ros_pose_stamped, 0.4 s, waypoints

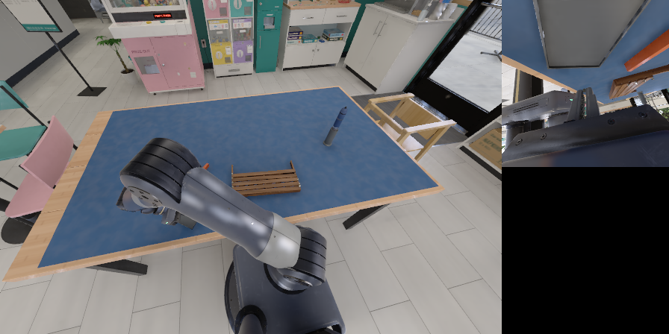R 297 288 58, -10 -74 -66, 99 -13 -1, 6. Base. Camera 13 140 687, 59 -12 -80, -20 -98 0
pose: {position: {x: 0.2971, y: 0.2879, z: 0.0582}, orientation: {x: 0.683, y: 0.603, z: -0.311, w: 0.270}}
gripper: {position: 0.0062}
base: {forward: 0.0000, left: 0.0000, turn_left: 0.000}

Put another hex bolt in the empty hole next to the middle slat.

pose: {position: {x: 0.3325, y: 0.1321, z: 0.0692}, orientation: {x: 0.726, y: 0.651, z: -0.165, w: 0.144}}
gripper: {position: 0.0052}
base: {forward: 0.0000, left: -0.0002, turn_left: 0.000}
